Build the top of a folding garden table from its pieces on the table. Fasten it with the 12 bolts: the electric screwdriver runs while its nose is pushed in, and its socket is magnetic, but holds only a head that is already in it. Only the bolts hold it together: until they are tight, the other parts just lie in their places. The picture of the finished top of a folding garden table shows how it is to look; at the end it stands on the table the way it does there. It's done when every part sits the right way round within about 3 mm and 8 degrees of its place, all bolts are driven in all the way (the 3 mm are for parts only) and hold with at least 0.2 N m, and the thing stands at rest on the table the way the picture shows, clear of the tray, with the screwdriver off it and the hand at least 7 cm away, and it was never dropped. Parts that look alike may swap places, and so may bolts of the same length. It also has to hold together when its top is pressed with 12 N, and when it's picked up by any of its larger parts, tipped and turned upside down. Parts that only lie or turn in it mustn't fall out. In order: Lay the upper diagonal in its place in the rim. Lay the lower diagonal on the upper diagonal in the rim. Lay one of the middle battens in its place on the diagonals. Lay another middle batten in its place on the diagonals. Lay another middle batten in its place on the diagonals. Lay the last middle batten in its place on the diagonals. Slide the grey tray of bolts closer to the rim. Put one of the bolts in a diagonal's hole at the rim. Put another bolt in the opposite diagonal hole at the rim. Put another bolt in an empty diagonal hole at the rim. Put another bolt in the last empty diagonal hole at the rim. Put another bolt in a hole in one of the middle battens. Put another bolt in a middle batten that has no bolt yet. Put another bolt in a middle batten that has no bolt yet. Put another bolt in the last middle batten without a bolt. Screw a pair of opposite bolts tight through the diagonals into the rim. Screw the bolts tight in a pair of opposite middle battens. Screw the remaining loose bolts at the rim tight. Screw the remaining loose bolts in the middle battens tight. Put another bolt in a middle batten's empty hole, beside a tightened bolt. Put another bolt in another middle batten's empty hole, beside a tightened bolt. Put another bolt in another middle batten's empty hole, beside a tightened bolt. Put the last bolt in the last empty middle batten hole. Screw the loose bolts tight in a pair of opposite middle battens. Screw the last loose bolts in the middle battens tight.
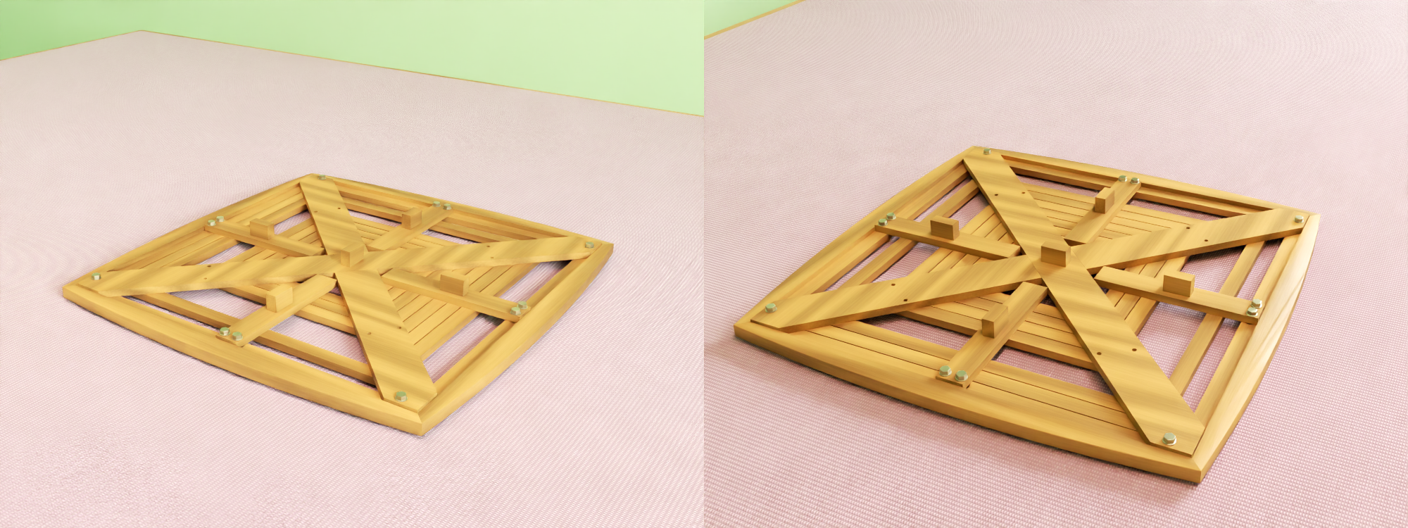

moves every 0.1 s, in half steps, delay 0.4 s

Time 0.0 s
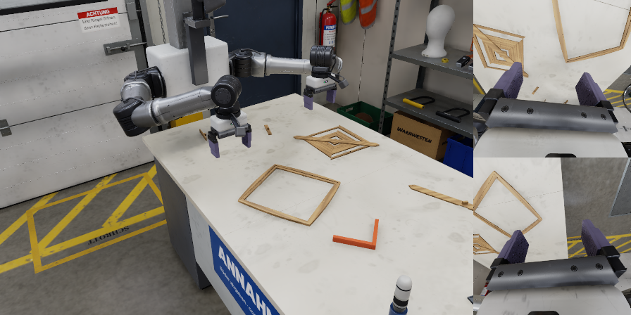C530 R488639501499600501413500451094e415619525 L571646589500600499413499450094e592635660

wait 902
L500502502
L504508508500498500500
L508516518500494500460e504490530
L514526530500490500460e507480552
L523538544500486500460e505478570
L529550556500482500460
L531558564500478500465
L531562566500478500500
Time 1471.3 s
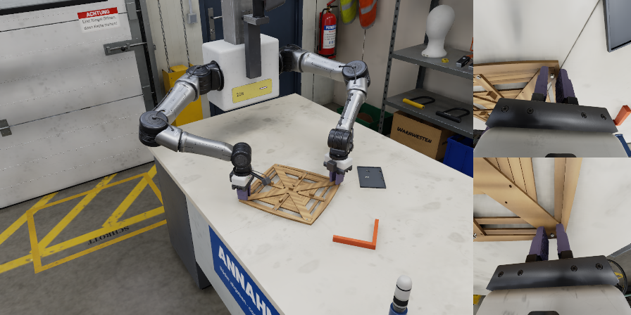C530 R495719550499600501461500408017e418648561 L586718567501600500565499424017e615636634

hold
hold
hold
hold
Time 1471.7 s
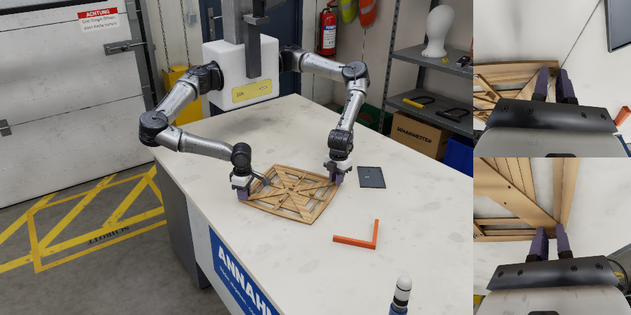C530 R495719549499600501460500408017e418648561 L586718567501600500565499424014e615637634

R500500500500500500497
hold
hold
R500500500500526500506 L500502500500526500500
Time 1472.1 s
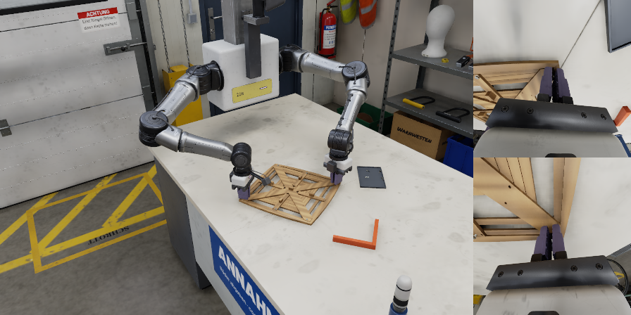C530 R495719550499600501460501408006e418648561 L586718567501600500565499424006e615637634

R500500500500572500500 L500502500500572500500
R500502500500602500500 L500502500500602500500
R500502500500610500500 L500502500500610500500e502506502
R500502500500612500500e500508502 L502502500500612500500
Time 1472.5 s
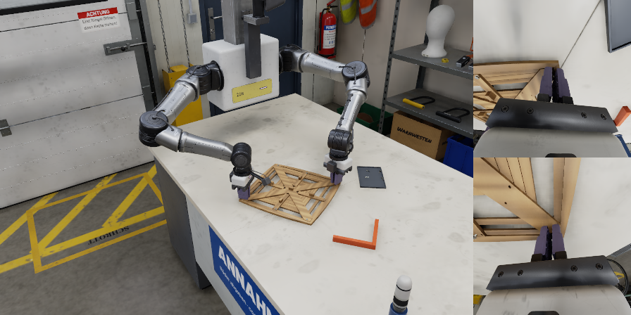C530 R495719550499600501458501409006e418648561 L586718567501600500563499423006e615637634

R500502500500612500500 L502502500500614500500
R500502498500612500500 L502502500500614500500
R500502500500612500500 L500502500498612500500
R500502500500614500500 L500502500500612500500e502504502
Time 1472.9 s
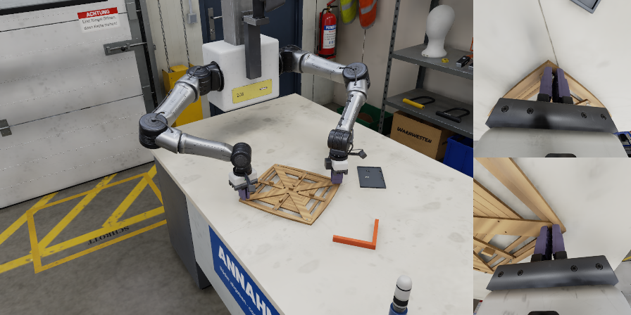C530 R495719550500600501404500474006e418650562 L587718567501600499483499402006e615638634

R500502500500612500500e500506502 L500502500500612500500
R500500500500612500500 L500502500500612500500
R500500500500612500500 L500502500500612500500
R500500500500612500500 L500502500500612500500
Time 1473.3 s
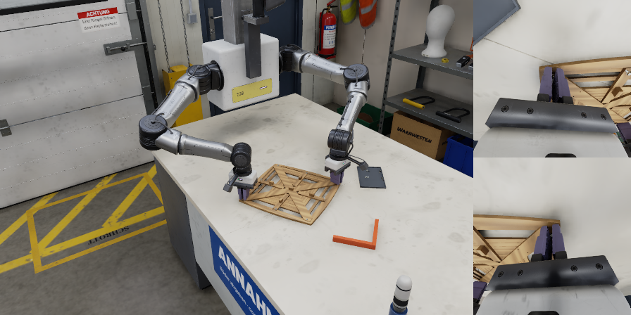C530 R496719551500600501412500547006e417652563 L587719566500600499420499440006e616640635

R500500500500612500500 L500502500500612500500e502502502
R500500500500612500500e500506500 L500502500500612500500
R500500500500614500500 L498500500500614500500
R500500500500614500500 L498500500500614500500
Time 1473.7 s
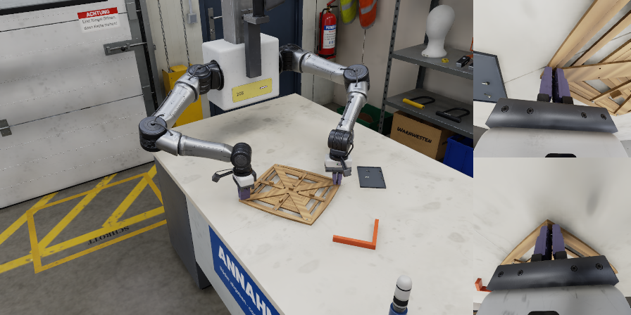C530 R496719550501600501478499597006e417654563 L587719565499600500402499522006e616641635

R500502502500612500500 L498500500500612500500e502504502
R500500502500612500500e500508504 L498500500500612500500
R500500500500612500500 L498500502500614500500
R500500498500612500500 L500500500500614502500
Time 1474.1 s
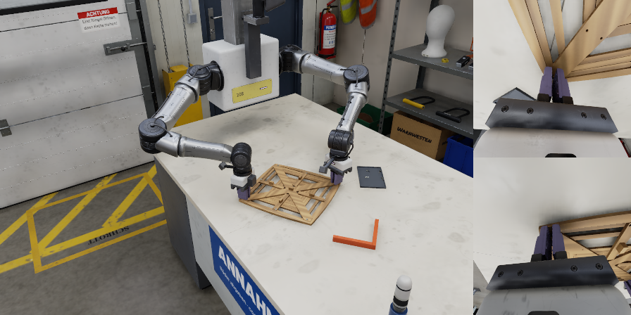C530 R496719549501600500568499573006e416657564 L586719565499600501463499593006e617642636

R502500500500612500500 L500502500500612502500
R502500502500614500500e500508502 L500500500498612500500e502502502
R502500500500614500500 L500500500498612500500
R502500500500612500500 L500500500500612500500
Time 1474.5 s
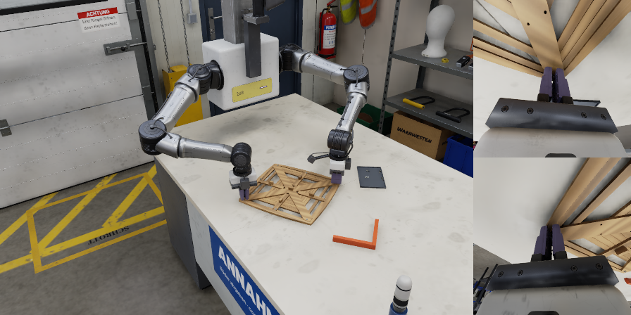C530 R496719549500600499600500508006e416658565 L585719566500600502536498593006e616641635

R502500500500612500500 L500500500500612500500e500500500
R500500500500586500500 L502500500500588500500
R500500500500540500500 L502500500500542500500
R500500500500510500514 L502500500500510500511
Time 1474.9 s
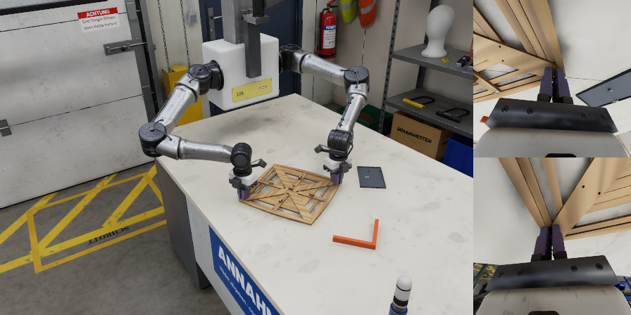C530 R495719549499600500571500429006e416661565 L585719567501600501594499534006e617643636

R500498500500502500511 L502498500
hold
hold
R500498500500474500500 L498500500500474500500
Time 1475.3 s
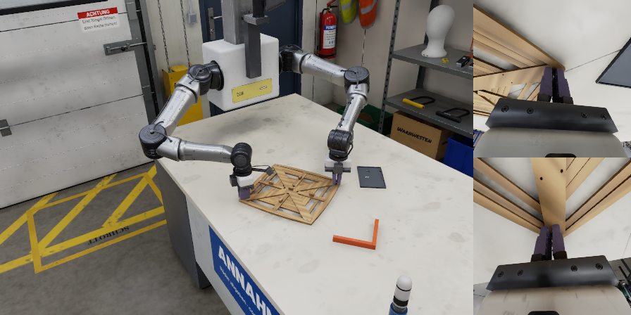C530 R495719549499600500528500404006e416663566 L585719567501600501599499484006e617643636

R500500500500428500500e500486496 L498500500500428500500e498496498
R500500500500396500500 L500500500500398500500
R500500498500388500500 L500500500500390500500
R500500500500388500500 L500502500500386500500e500496498
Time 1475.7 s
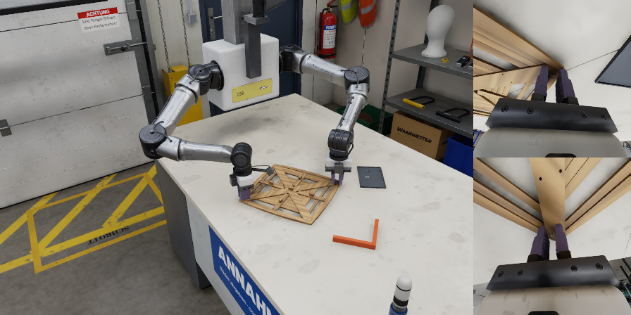C530 R495718549499600500530500405017e416663566 L585718567501600501599499486017e617643636

R500500502500388500500e500486494 L500500500500386500500
R500500502500388500500 L500498500500388500500
R500500498500388500500 L500498500500388500500
R500502500500388500500 L500502500500388500500
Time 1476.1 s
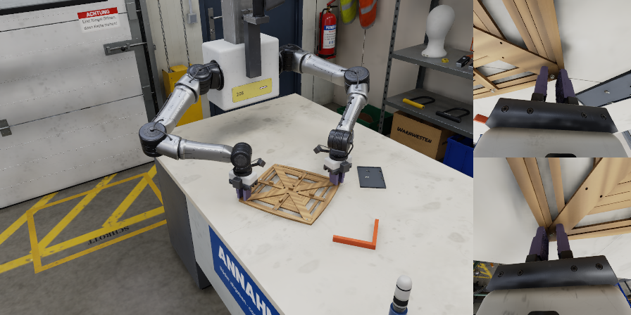C530 R495718548500600499588500452017e416660565 L585719567500600502581499558017e617643636

R502498502500388500500 L500500500500388500500e498496498
R500500500500388500500 L500500500500388500500
R500500498500388500500 L500498498500388500500
R500500500500386500500 L500500500500388500500e500496498
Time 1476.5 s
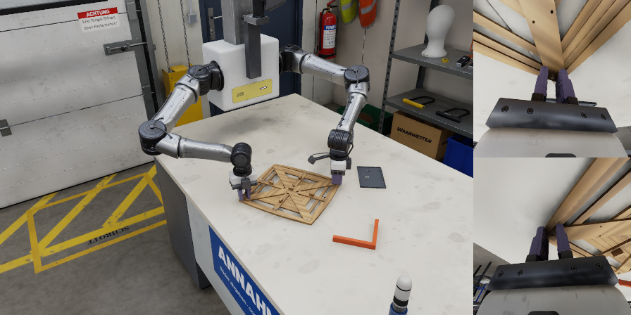C530 R496719549501600499594500535017e416658564 L585719566499600501509499600017e617642636

R500500500500386500500e502486494 L500500502500388500500
R500500500500388500500 L500500502500388500500
R500498500500388500500 L500498498500388500500
R500500500500388500500 L500502500500386502500e498500498
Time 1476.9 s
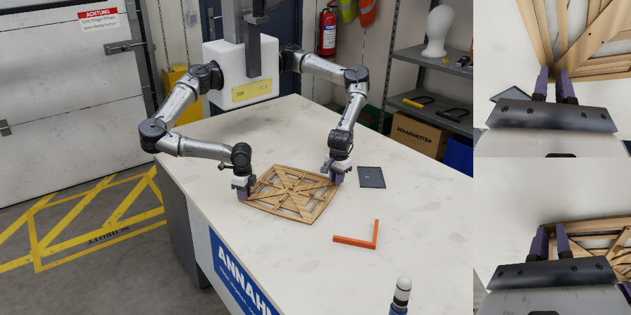C530 R496718549501600500535500594017e417656564 L586718565499600500430499572017e617642636

R500500500500388500500 L500500500500388500500
R500500500500388500500 L500502500500388500500
R500502500500388500500 L500502500500386500500e500496498
R500500500500386500500e502492496 L500498502500386500500
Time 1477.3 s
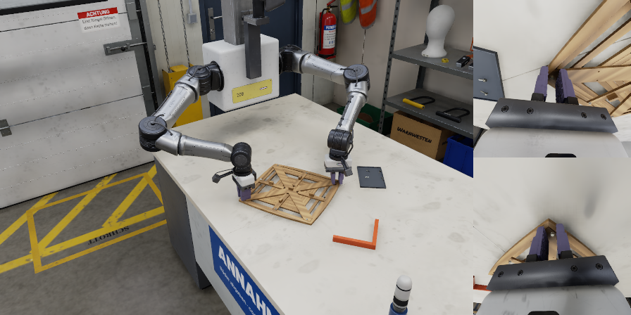C530 R496718550501600501443500582017e417652563 L587718566499600499401499483017e616640635

R500498500500386502500 L500498502500388500500
R502500500500388500500 L502498498500388500500
R500502500500388500500 L502502500500388500500
R498500500500388500500 L498500502500388500500e498492498
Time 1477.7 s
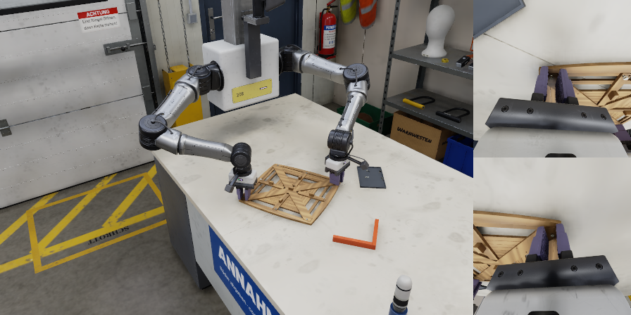C530 R495719550501600501402500521017e417652563 L587719566501600499440499420017e616640635

R500500500500388500500 L498500500500388500500
R502498500500414500500 L500500498500414500500
R500500500500458500500 L500500500500458500500
hold
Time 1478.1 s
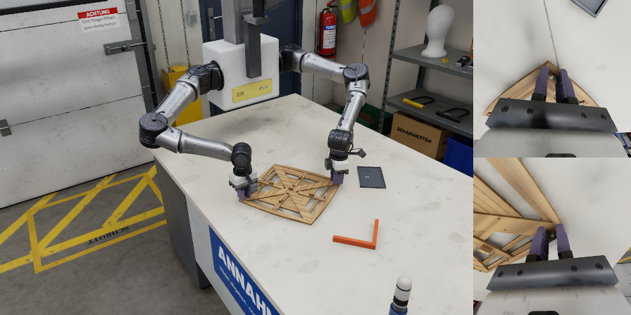C530 R495719550499600501421500439017e418650562 L586718567501600500521499402017e616639635

L500500500
hold
hold
hold
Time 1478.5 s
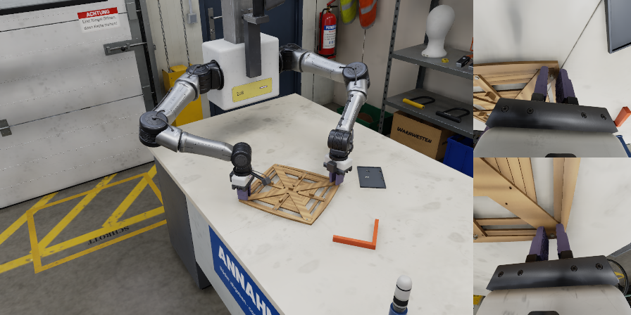C530 R495718549500600501460500408017e418648562 L586719568501600501566499425017e615638634

hold
hold
hold
hold
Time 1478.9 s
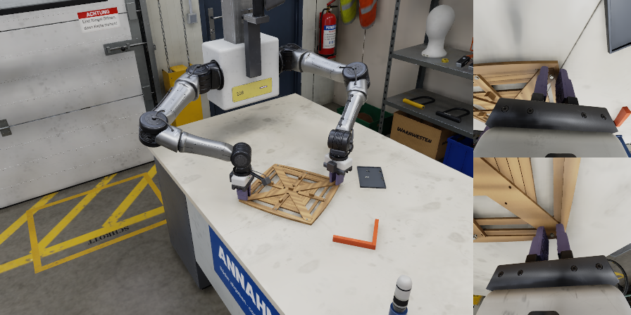C530 R495718549499600501460500408017e418648562 L586719567501600500565499424017e615638634

hold
hold
hold
hold
